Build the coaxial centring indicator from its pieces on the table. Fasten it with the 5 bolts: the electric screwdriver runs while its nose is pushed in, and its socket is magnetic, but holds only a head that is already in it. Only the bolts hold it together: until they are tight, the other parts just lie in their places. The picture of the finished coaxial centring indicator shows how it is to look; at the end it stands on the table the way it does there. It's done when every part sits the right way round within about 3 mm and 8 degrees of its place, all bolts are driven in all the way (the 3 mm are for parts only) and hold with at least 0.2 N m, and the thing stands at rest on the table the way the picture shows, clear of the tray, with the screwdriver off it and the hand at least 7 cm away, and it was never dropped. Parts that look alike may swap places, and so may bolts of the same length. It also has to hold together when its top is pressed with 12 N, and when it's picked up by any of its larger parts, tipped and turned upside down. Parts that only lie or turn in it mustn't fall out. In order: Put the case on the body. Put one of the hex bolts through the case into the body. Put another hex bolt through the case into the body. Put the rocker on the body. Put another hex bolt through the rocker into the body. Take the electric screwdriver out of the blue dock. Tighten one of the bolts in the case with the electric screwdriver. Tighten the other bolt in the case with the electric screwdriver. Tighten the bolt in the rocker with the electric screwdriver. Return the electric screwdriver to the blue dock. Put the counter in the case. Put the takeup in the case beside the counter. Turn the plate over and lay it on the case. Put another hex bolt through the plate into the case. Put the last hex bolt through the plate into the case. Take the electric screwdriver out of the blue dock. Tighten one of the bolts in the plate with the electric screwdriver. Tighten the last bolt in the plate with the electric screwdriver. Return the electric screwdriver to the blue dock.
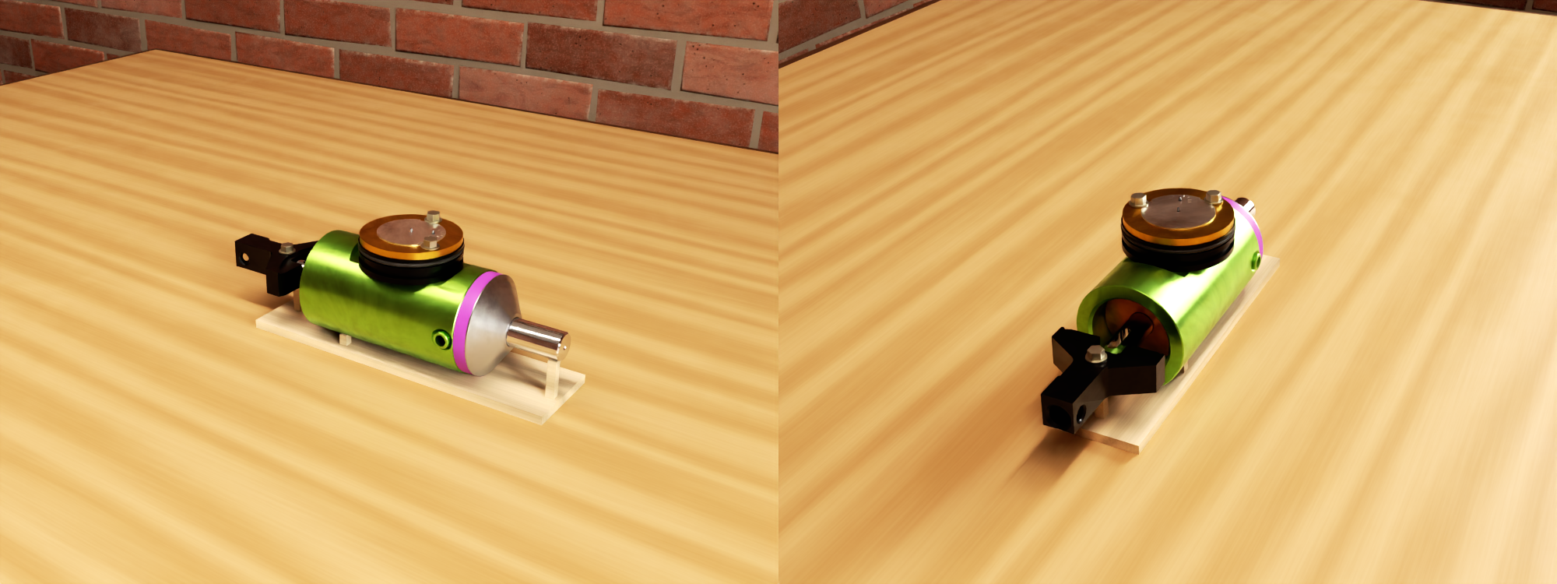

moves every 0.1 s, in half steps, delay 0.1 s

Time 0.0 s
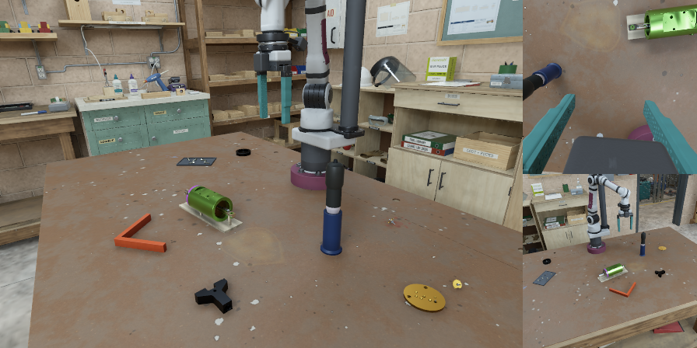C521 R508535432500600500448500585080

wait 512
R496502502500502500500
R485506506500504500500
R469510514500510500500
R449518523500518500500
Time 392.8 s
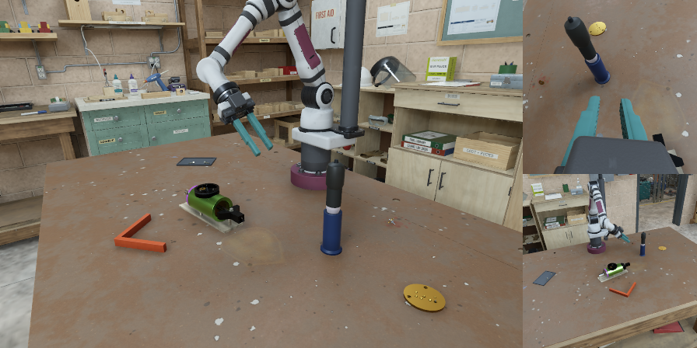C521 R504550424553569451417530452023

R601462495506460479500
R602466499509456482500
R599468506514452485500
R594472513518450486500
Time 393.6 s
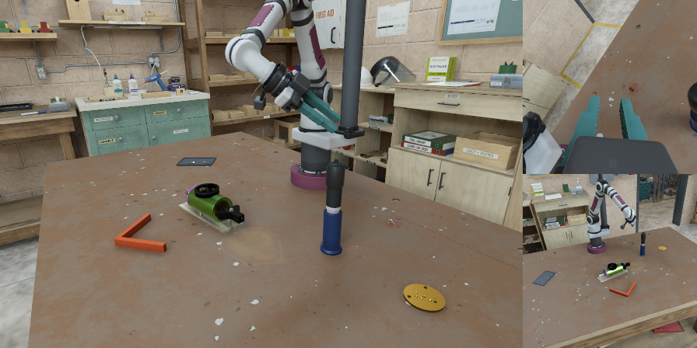C521 R544537426578561512467556424023

R544512509529458518500
R538520504530462523500
R534530499528466529500
R531538493526468535500
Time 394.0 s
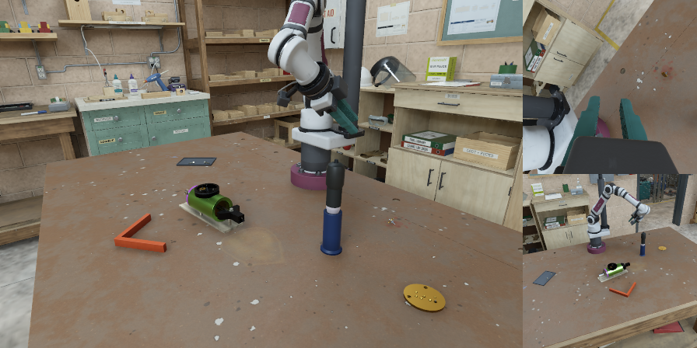C521 R554540429560564549482570431023

R529544489522472540500
R530548485520476546500
R532554482516478551500
R535560482511482554500
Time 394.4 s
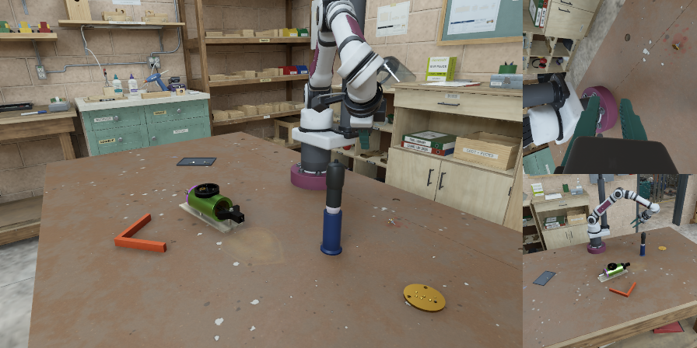C521 R561549426526566570474575439023

R539564482505486555500
R542568482500488558500
R542572485494490559500
R543574490489492560500
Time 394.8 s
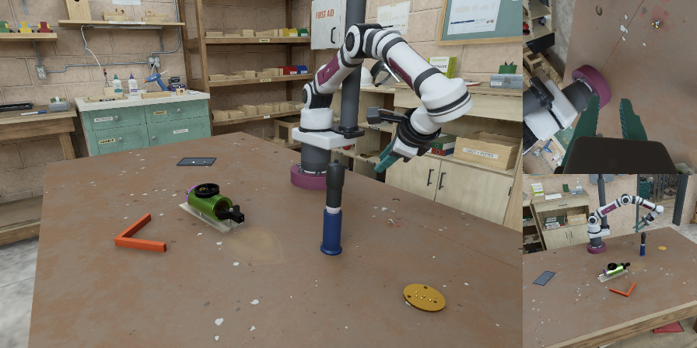C521 R571564422483565574449559437023

R544580499483496560500
R543584503479498560500
R538578507478498554500
R530568511478498544500
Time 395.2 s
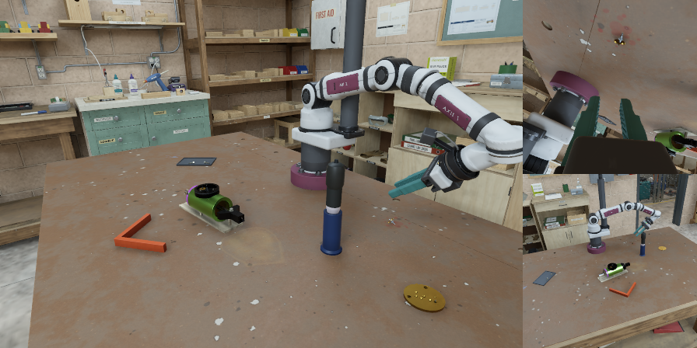C521 R580582423452559565433523430023

R519550508481500531500
R512532504486500517500
R506516502494500508500
hold
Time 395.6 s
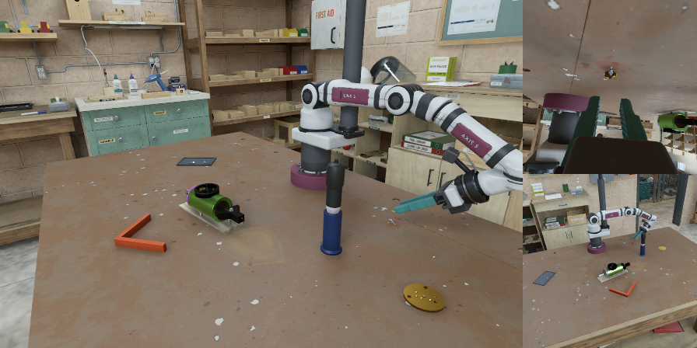C521 R583591425440555558431501428023

hold
hold
hold
hold
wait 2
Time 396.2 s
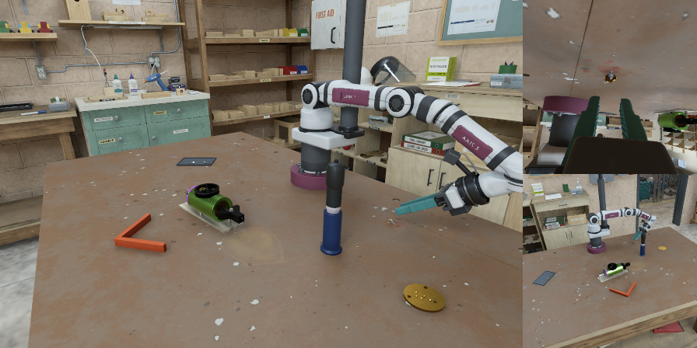C521 R584591425440555558431500428023

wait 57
R499502502
R498504506
R494512508
R488520509
R487526510501500498500
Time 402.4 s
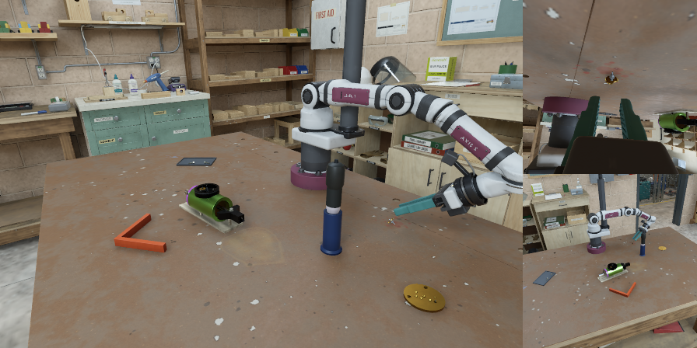C521 R583593426440555558431500428023

R490528510
R491524508
R495516506
R499510504
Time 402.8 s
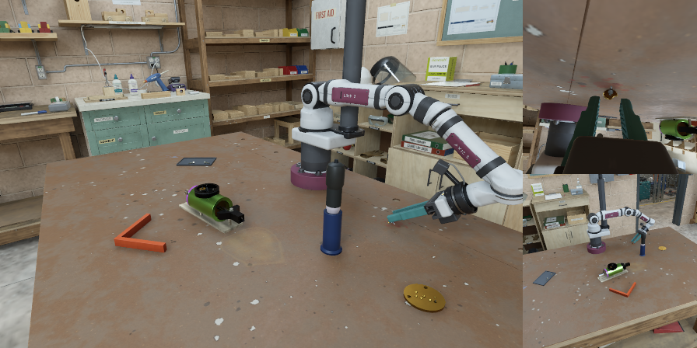C521 R580598428440555558431501428023

R500508503
R499506502
R499504502
hold
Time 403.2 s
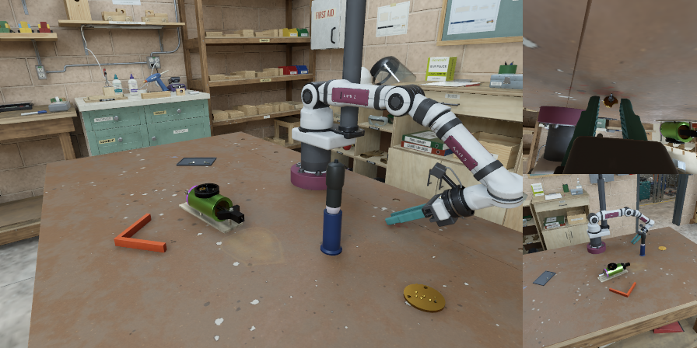C521 R580600429440555558431501428023

hold
R500500500500498500491
hold
hold
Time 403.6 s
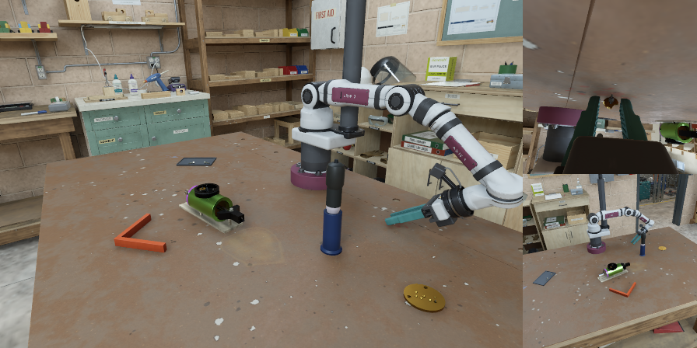C521 R580600429440555558431501427023

hold
R500500500500500500496
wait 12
R500496500
R500490500
R500484497496502502500
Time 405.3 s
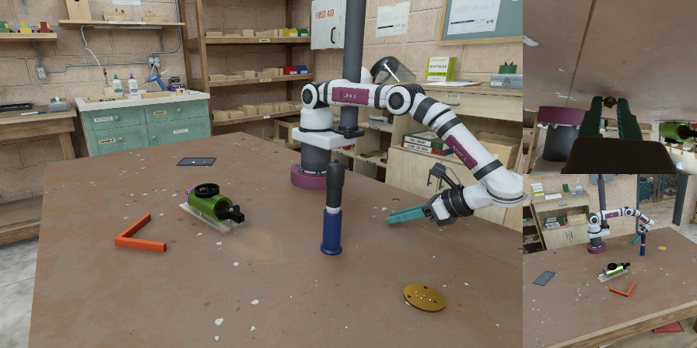C521 R580600429440555558431501427017

R499480492486502505500
R502482484474502507500
R505488474460506512500
R507494468450510512500
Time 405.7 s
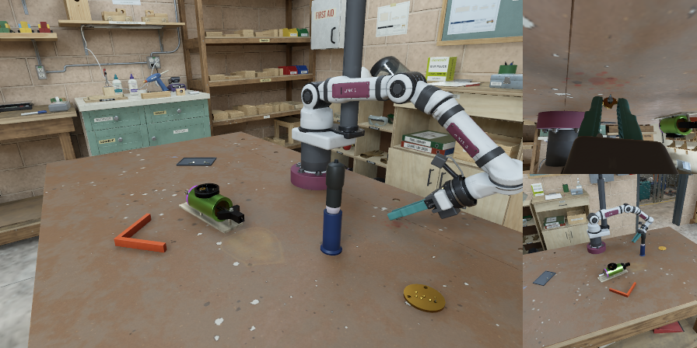C521 R580596426438560550430488429017

R510500462442514506500
R512504459439520500500
R514504460438526495500
R514504463437532489500
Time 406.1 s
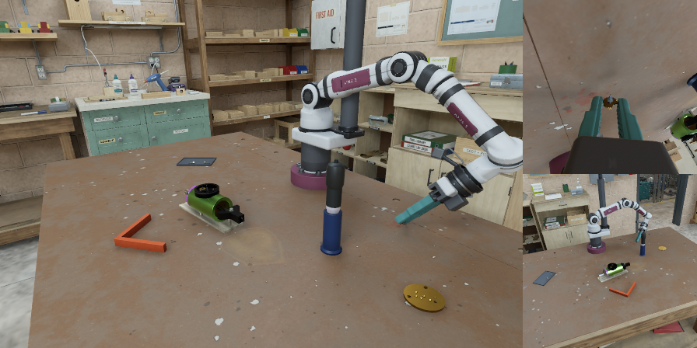C521 R583597418441575529423459451017

R516504464440536483500
R518504464445538480500
R518504464448540475500
R519502466452544470500
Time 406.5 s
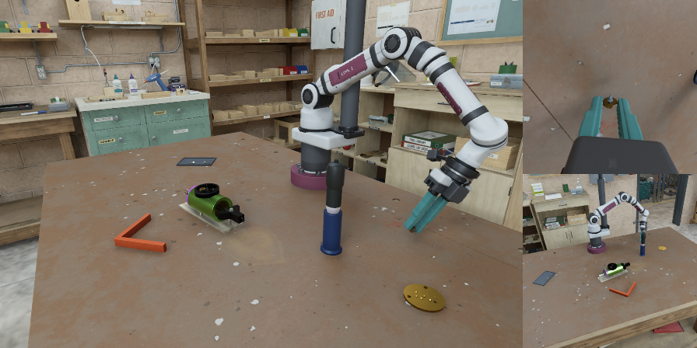C521 R586598410457590507410458492017

R519502466456546468500
R517502468462544468500
R515502471467540467500
R513500477475532473500
